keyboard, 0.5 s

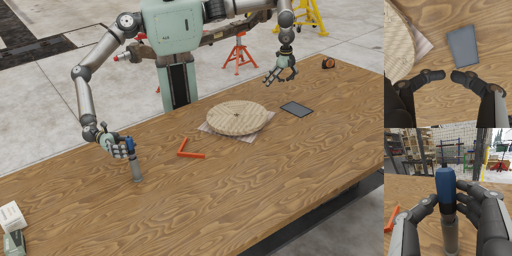R -360 874 1274, 82 -1 -58, -58 -2 -82, 29, tips 0 -25 145, 23 22 147, 0 21 146, -23 21 146. L 376 869 1724, 0 100 0, 98 0 20, 7, tips 0 13 129, 23 -102 129, 0 -11 130, -23 -102 129. Base. Camera 1801, -6 53 84, 99 11 0

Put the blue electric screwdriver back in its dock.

R> s1 z22 thumb 0 -14 0 index 0 14 -1 middle 0 14 0 ring 0 15 0
